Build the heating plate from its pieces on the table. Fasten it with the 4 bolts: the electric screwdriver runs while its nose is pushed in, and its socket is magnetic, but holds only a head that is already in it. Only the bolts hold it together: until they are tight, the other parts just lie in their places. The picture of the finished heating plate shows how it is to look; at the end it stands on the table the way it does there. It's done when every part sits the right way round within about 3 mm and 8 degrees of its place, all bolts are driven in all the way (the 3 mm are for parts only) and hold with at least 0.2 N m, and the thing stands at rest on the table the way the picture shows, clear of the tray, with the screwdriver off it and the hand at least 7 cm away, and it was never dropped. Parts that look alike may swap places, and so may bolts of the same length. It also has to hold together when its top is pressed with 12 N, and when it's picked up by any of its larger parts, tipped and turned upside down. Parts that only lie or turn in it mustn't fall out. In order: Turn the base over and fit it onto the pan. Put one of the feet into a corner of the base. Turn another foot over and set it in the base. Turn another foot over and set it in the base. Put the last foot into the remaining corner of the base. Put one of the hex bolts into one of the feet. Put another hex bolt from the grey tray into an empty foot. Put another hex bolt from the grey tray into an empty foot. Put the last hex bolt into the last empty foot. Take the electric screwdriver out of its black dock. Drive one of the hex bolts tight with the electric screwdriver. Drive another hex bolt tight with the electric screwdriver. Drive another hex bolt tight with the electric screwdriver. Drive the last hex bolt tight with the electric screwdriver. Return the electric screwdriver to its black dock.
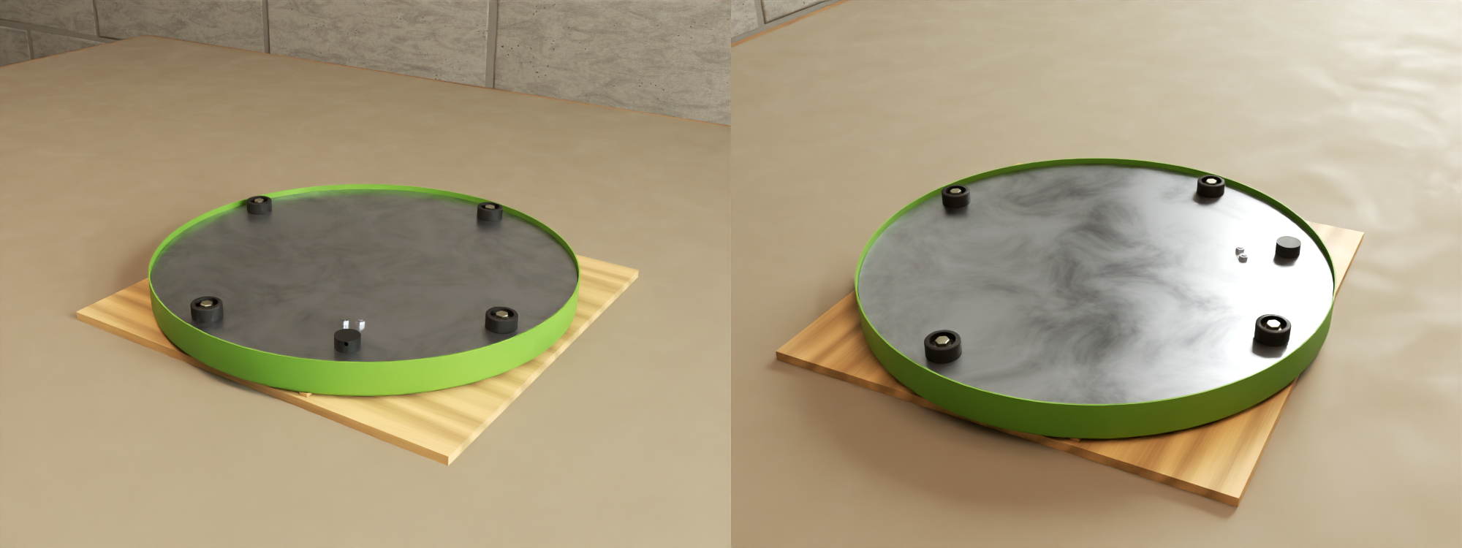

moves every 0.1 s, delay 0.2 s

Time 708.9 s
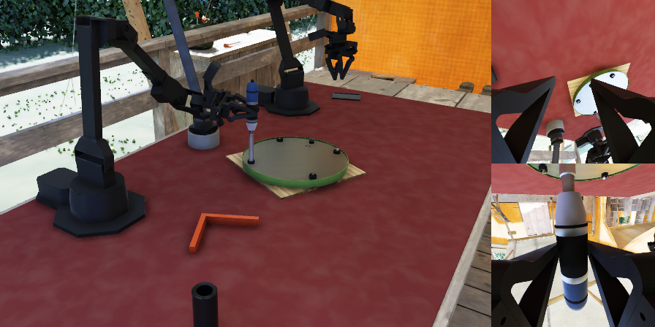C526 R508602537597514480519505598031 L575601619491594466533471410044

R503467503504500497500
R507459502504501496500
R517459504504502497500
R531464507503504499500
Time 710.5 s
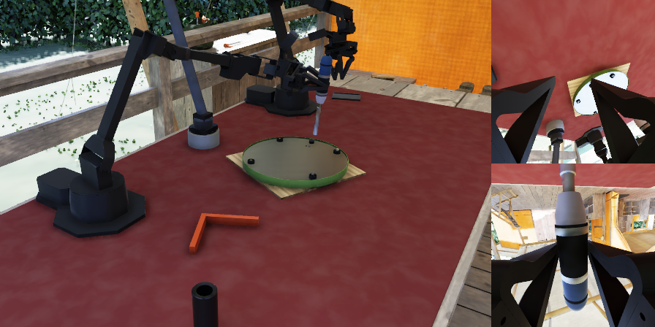C526 R561588551594522472528500596031 L575601619491594466533471410044

R530490500
R517496497
R508496496
R504491496501500495500
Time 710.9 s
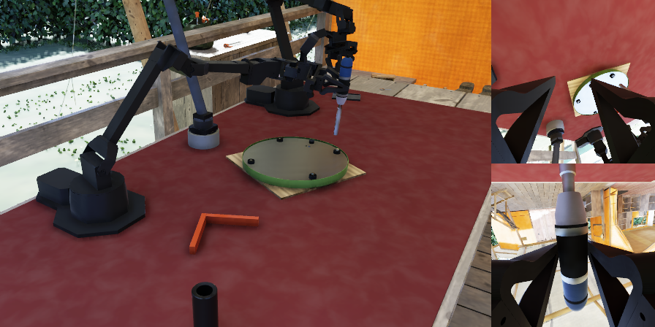C526 R571591552594521474527498596031 L575601619491594466533471410044

R502488497
hold
R501485497500500497500
hold
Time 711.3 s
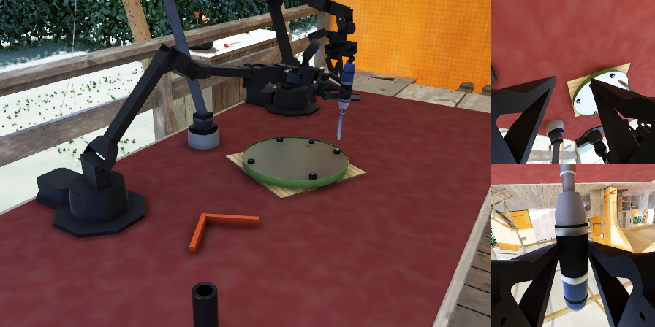C526 R572593552595519474527497596031 L575601619491594466533471410044

hold
hold
hold
hold
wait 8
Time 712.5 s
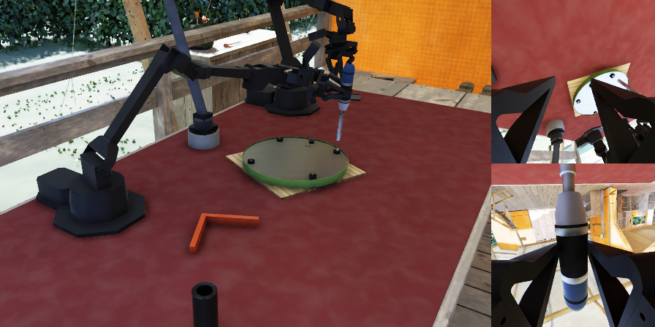C526 R572594552595520474527497596031 L575601619491594466533471410044

hold
hold
hold
hold
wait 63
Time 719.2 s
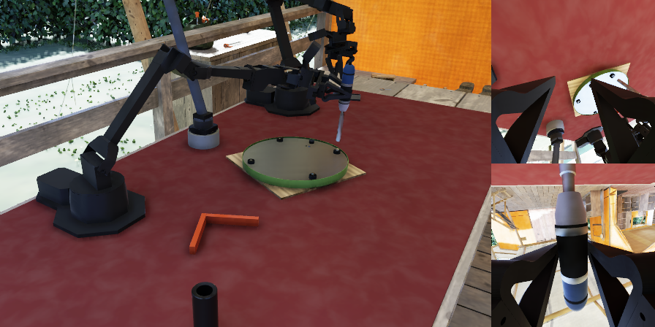C526 R572594552594520474527498596031 L575601619491594466533471410044

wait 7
R501482497
R501485496
R500489495
R500492494
R500494494
R501492494
R501491495
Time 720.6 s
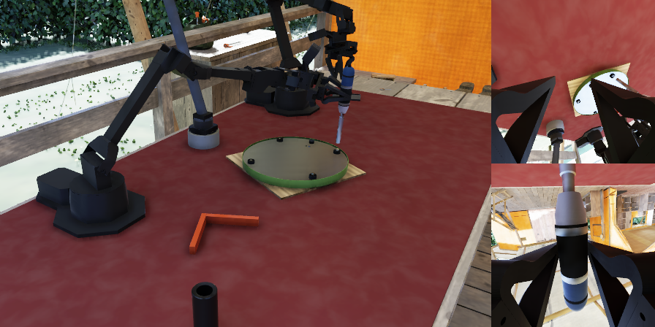C526 R572597551594520474527497596031 L575601619491594466533471410044

R501491496
R501491496
R501492497500500497500
R502492497500500498500
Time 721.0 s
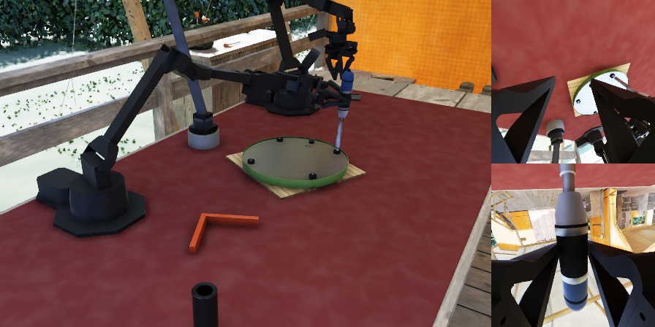C526 R572599551595520474527497596031 L575601619491594466533471410044

R502493497
R502497497500500499500
R501502497500500500500
R501506498500500501500
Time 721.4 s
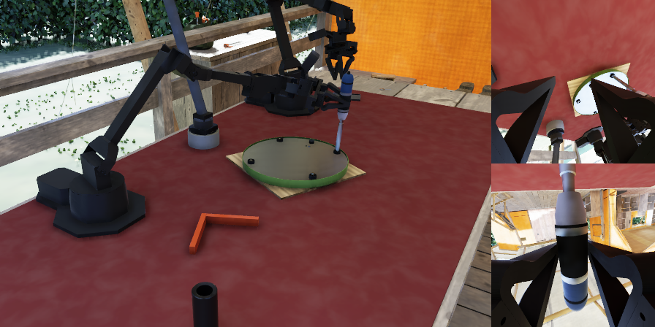C526 R572600550595519474527497596031 L575601619491594466533471410044

R500509498
R500511498499500502500
R500511498
hold
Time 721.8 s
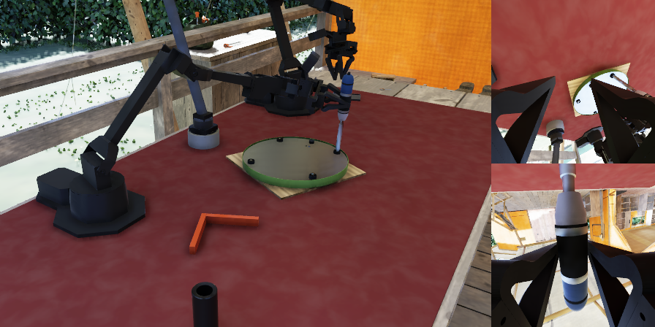C526 R572601550595519474527497596031 L575601619491594466533471410044

hold
hold
hold
hold
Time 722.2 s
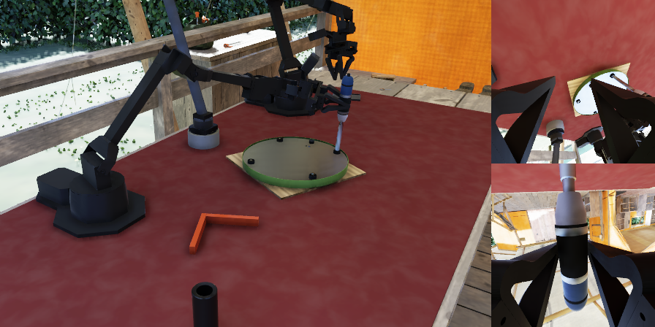C526 R572602551595519475526497596031 L575601619491594466533471410044

hold
hold
hold
hold
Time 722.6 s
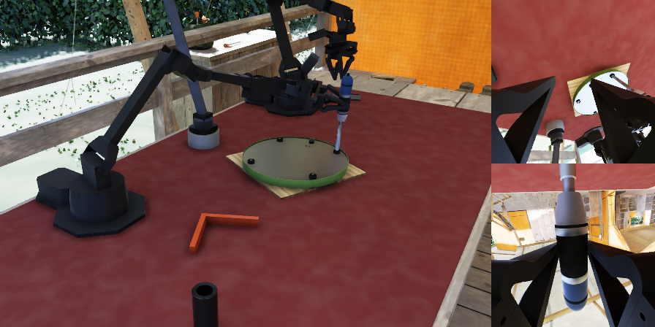C526 R572602551595519475526498597031 L575601619491594466533471410044

hold
hold
hold
hold
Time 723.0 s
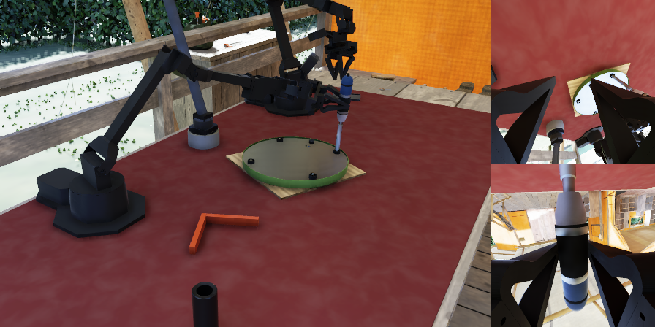C526 R572602551595519475526498597031 L575601619491594466533471410044

hold
hold
hold
hold
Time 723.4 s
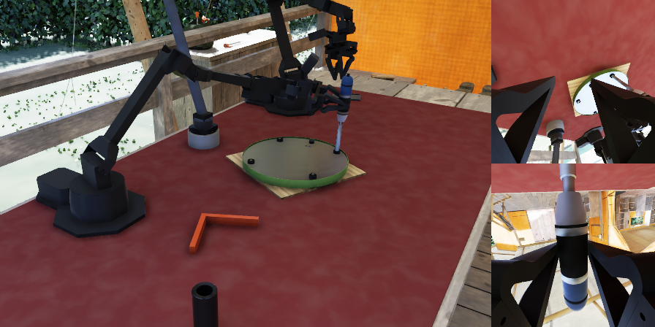C526 R572602551595519475526498597031 L575601619491594466533471410044

hold
hold
hold
hold
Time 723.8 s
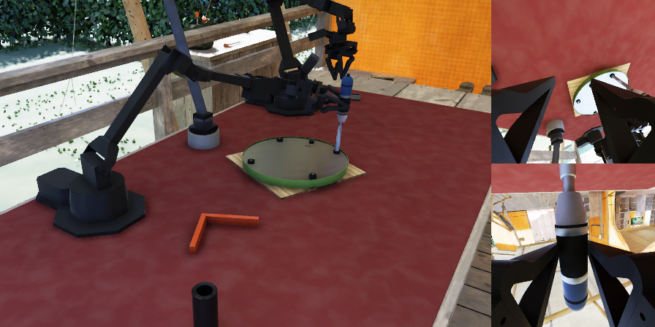C526 R572602551595519475526498597031 L575601619491594466533471410044

hold
hold
hold
hold
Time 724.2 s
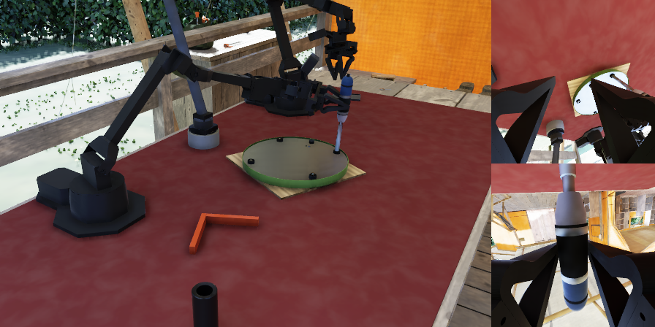C526 R572602551595520475526498597031 L575601619491594466533471410044

hold
hold
hold
hold
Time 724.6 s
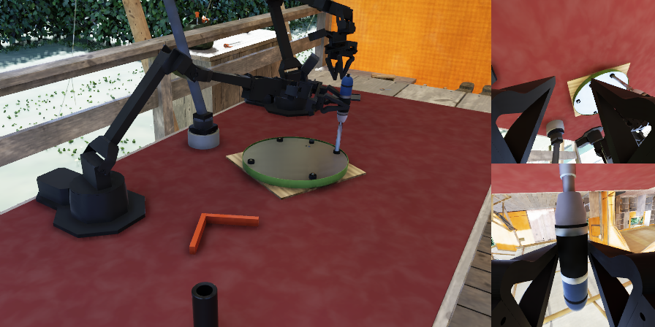C526 R572602551595520475526498597031 L575601619491594466533471410044

hold
hold
hold
hold
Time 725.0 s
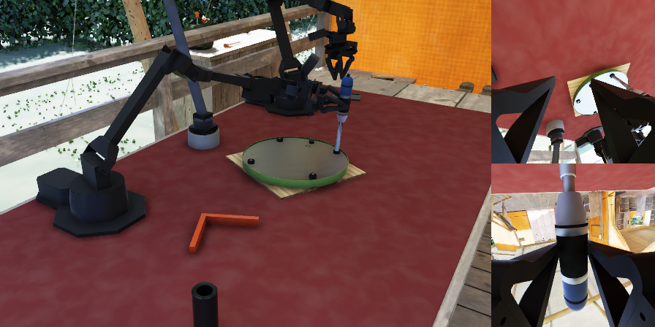C526 R572602551595520475526498597031 L575601619491594466533471410044

hold
hold
hold
hold
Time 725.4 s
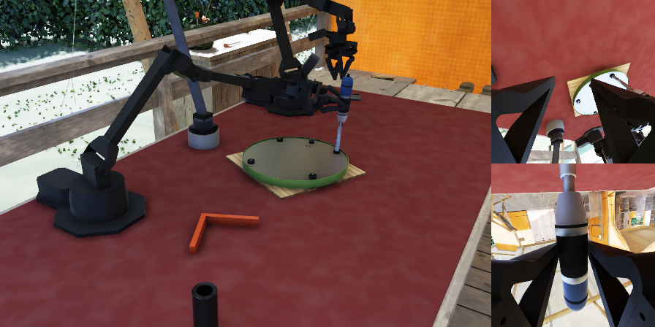C526 R572602551595520475526498597031 L575601619491594466533471410044

hold
hold
hold
hold
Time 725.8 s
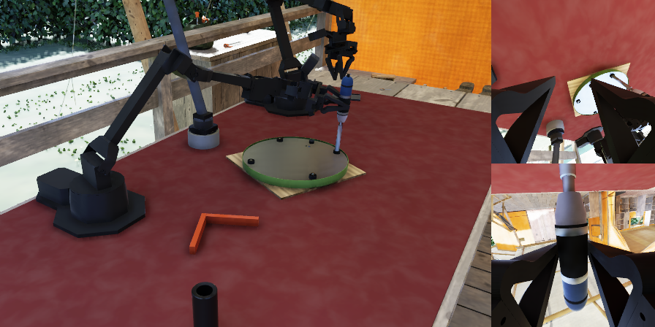C526 R572602551595520475526498597031 L575601619491594466533471410044

hold
hold
hold
R500505496
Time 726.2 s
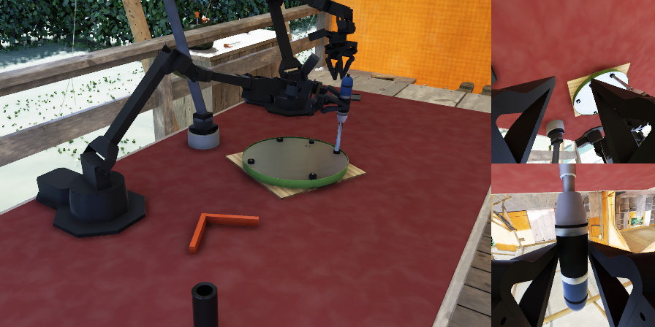C526 R572602551595520475526498597031 L575601619491594466533471410044

R499505498498501501500
R498505500497501501500
R497505502496501500500
R497505503495501500500
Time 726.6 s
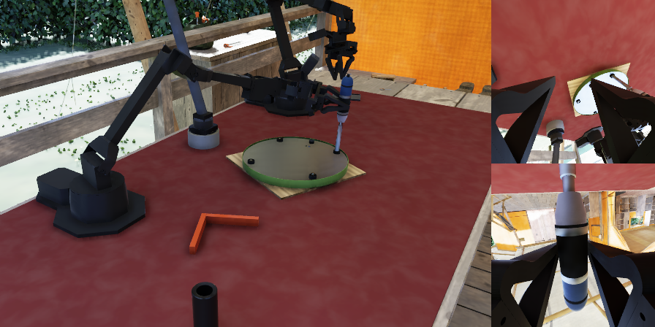C526 R572602551595519475526498597031 L575601619491594466533471410044

R497505504495501500500
R497505504495501500500
R497505505
R497505504496501501500
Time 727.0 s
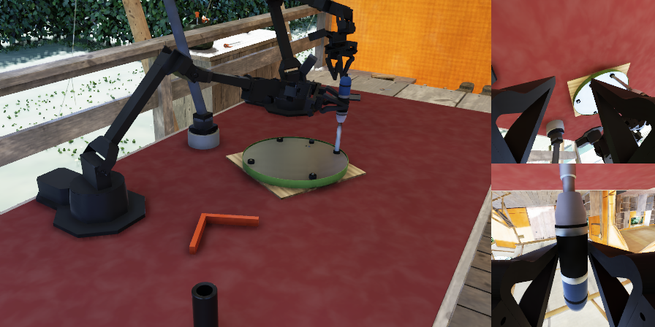C526 R571603552595517474527501596031 L575601619491594466533471410044

R497506504
hold
hold
R498506501
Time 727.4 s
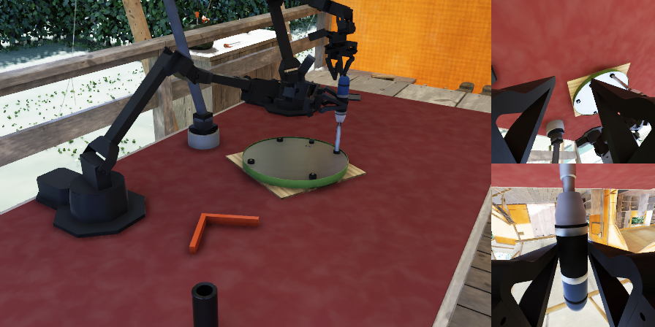C526 R571603553595515473527503596031 L575601619491594466533471410044

R499506500
R499507500
hold
R499507500
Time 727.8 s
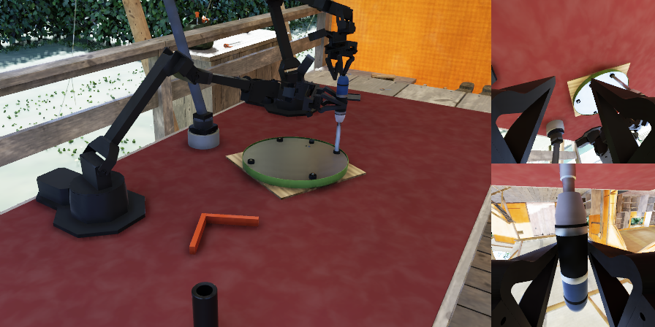C526 R570603554595515473527504596031 L575601619491594466533471410044

hold
R499508500
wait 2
R499508500
R499509500
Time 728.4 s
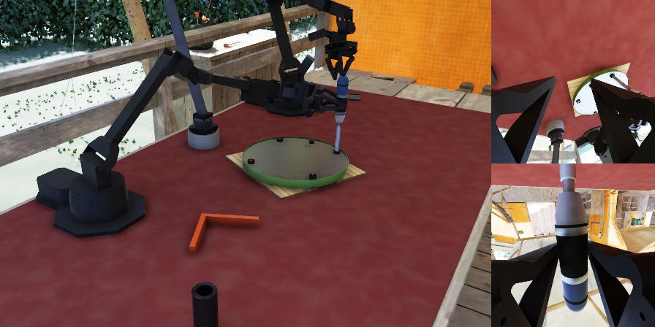C526 R570603554595515473527505596031 L575601619491594466533471410044

hold
hold
R499510500500500502500
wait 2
R499511501
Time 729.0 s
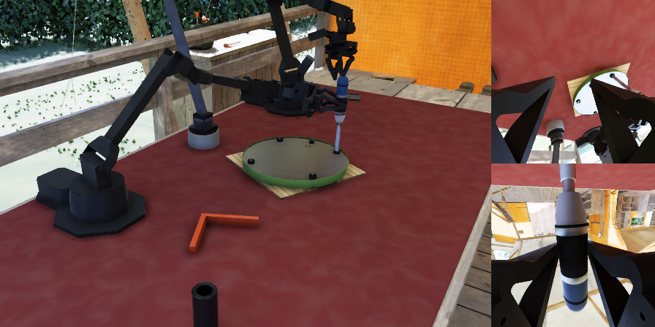C526 R570603554595515473527505596031 L575601619491594466533471410044

hold
hold
hold
hold
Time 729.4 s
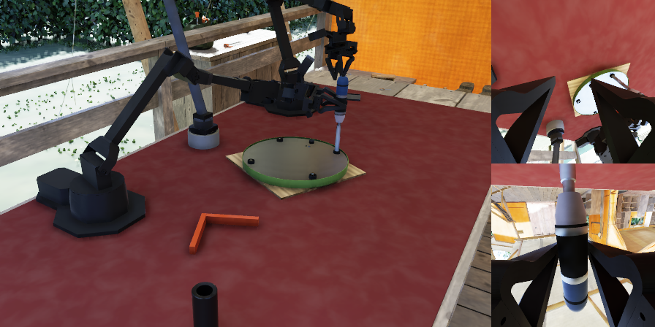C526 R570603554595515473527505596031 L575601619491594466533471410044

hold
hold
hold
hold
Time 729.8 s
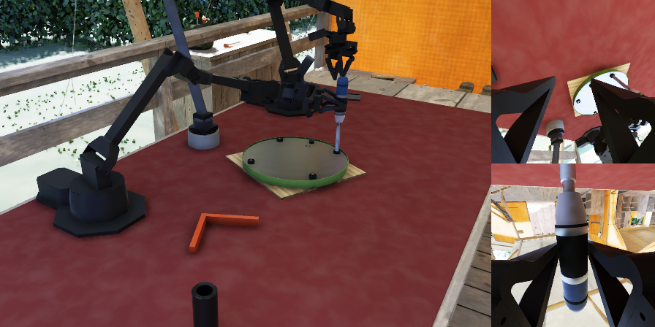C526 R570603554595515473527505596031 L575601619491594466533471410044

hold
hold
hold
hold
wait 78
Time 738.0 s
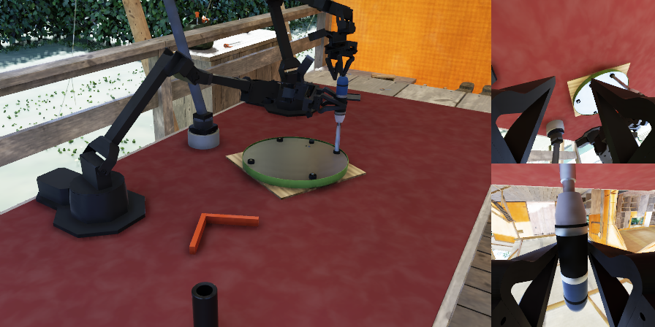C526 R570603554595515473527505596031 L575601619491594466533471410044

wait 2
R499509500
R499505501
R499496501501500500500
R499483501502500498500
R499472501503500496500
R499461501504500495500
R499453501504500494500
R498446501
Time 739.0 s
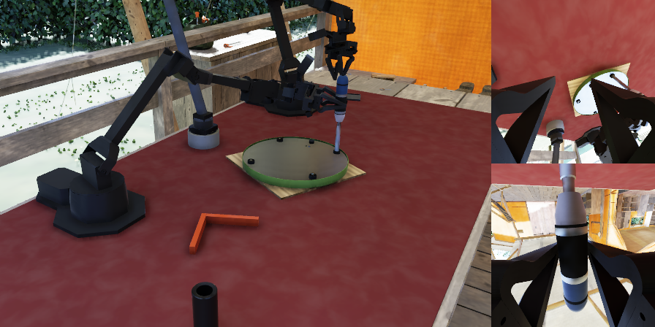C526 R570602554595514472527505596031 L575601619491594466533471410044

R496440497
R494436489503501494500
R488433477503503494500
R481438465503505494500
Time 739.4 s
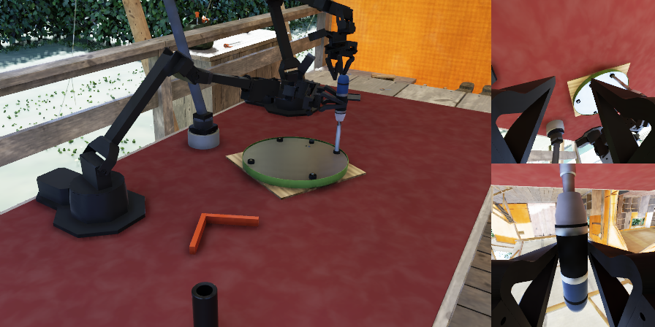C526 R570601554595516472527505596031 L575601619491594466533471410044

R474448451503507495500
R469453441503509495500
R465456435502510495500
R463459433502510496500
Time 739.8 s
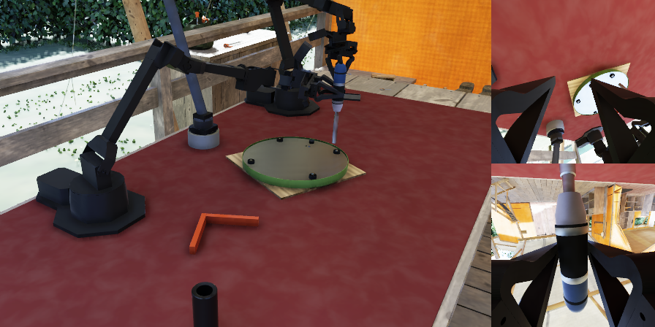C526 R565592546593516469531504595031 L575601619491594466533471410044

R463464435502510496500
R465468439502509496500
R470475447502507496500
R477483458502505496500
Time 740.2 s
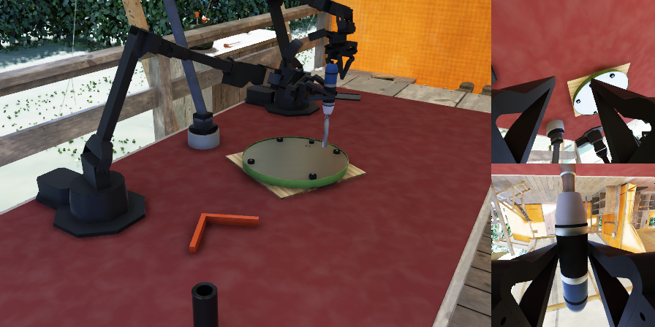C526 R554589526589518459541504591031 L575601619491594466533471410044

R486493471501504496500
R494502482500502497500
R498501490499501497500
R501497494
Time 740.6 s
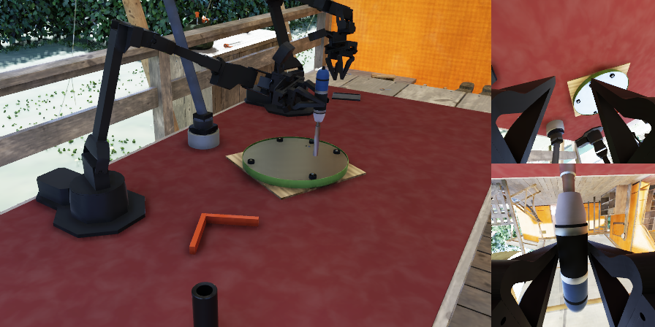C526 R548591514587519454547504588031 L575601619491594466533471410044

hold
hold
hold
R501489498
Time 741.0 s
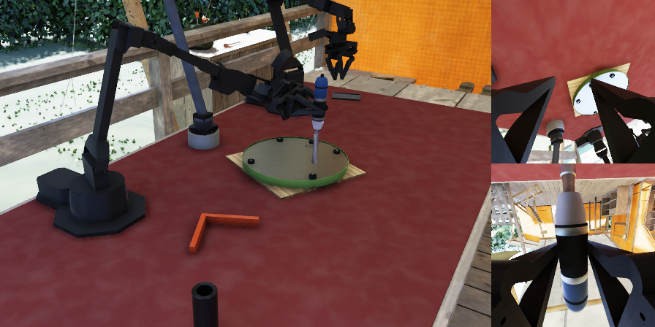C526 R547593513586519453547504588031 L575601619491594466533471410044

hold
hold
hold
hold
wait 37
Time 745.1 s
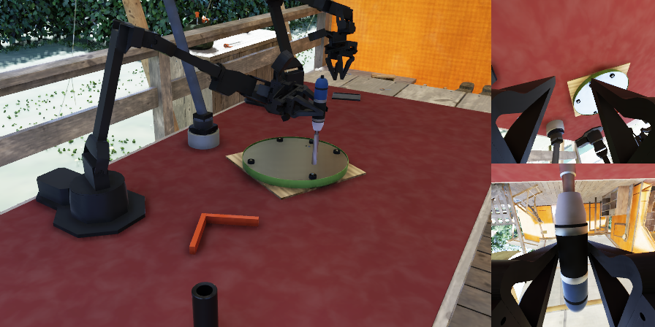C526 R547594513586519453547505588031 L575601619491594466533471410044

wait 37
R501488499
R501489499
R501492498
R501496498
R501499498
R501500498
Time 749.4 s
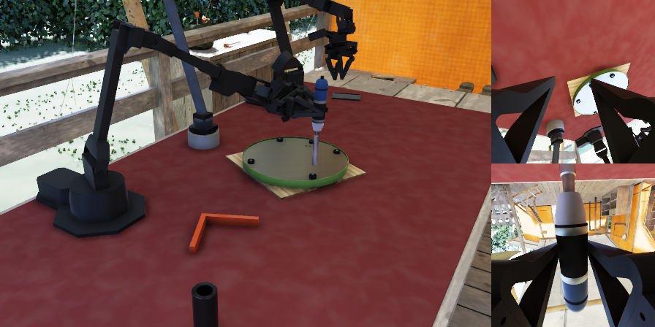C526 R547595513586519453547504588031 L575601619491594466533471410044

R501499498
R501498498
R501496498
R500495498
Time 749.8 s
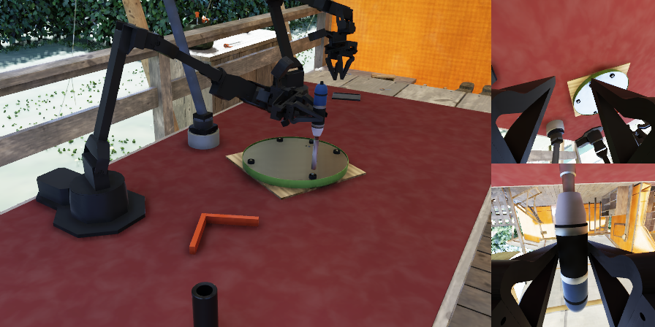C526 R547598513586519453547504588031 L575601619491594466533471410044

R500494498
R500494498500500498500
R501495498
R501496498
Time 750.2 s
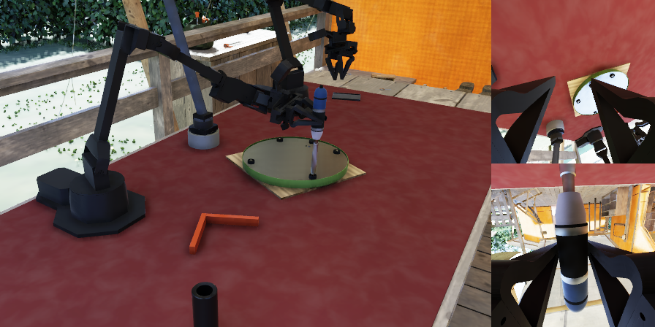C526 R547600513586519453547504588031 L575601619491594466533471410044

R501498498500500499500
R500501498
R499502499500500500500
R499505499500500501500
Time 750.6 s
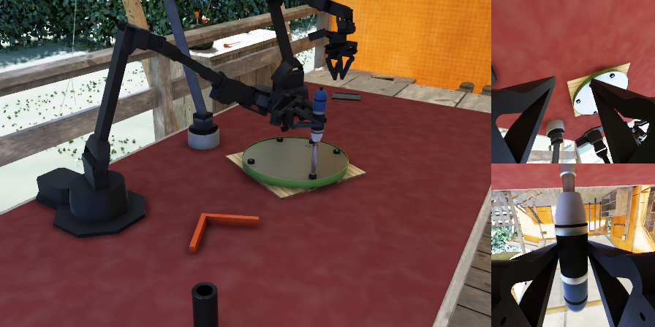C526 R547601512586519453547504588031 L575601619491594466533471410044

R499506499
R499507499
hold
hold
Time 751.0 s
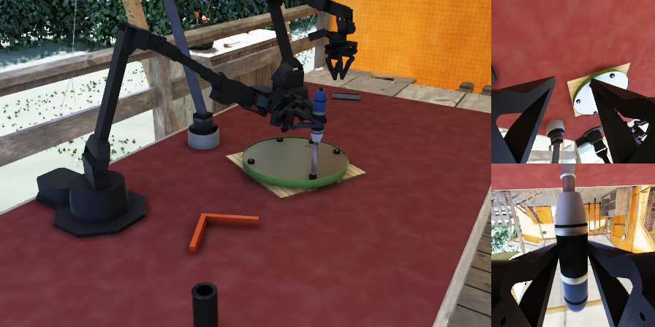C526 R547601512587519454546504588031 L575601619491594466533471410044

R499506498500501502500
hold
hold
hold
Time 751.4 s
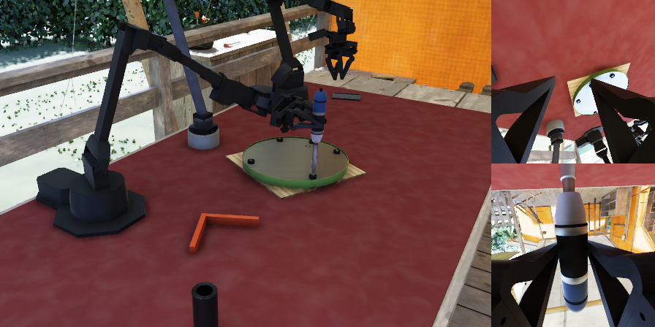C526 R547602512587519454546504588031 L575601619491594466533471410044

hold
hold
hold
hold
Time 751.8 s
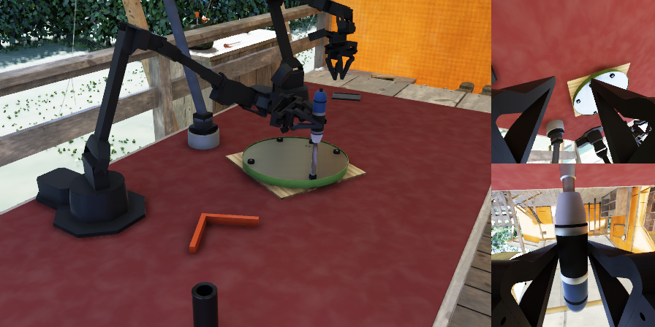C526 R547602512587519454547504588031 L575601619491594466533471410044

hold
hold
hold
hold
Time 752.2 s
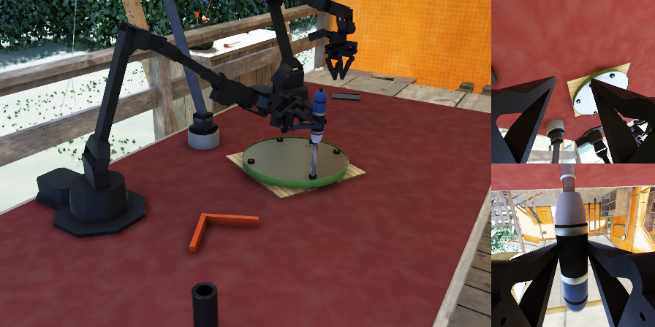C526 R547602512586519453547504588031 L575601619491594466533471410044

hold
hold
hold
hold
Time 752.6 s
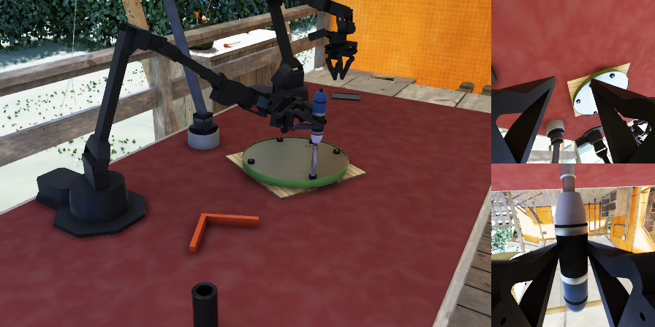C526 R547602512586519453547504588031 L575601619491594466533471410044

hold
hold
hold
hold
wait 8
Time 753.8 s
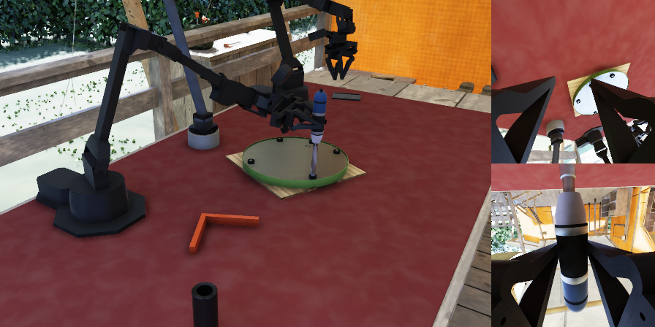C526 R547602512586519453547504588031 L575601619491594466533471410044

hold
hold
hold
hold
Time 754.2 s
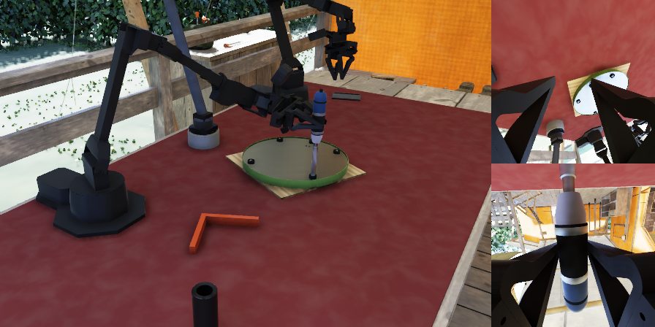C526 R547602512586519453547504588031 L575601619491594466533471410044

hold
hold
hold
hold
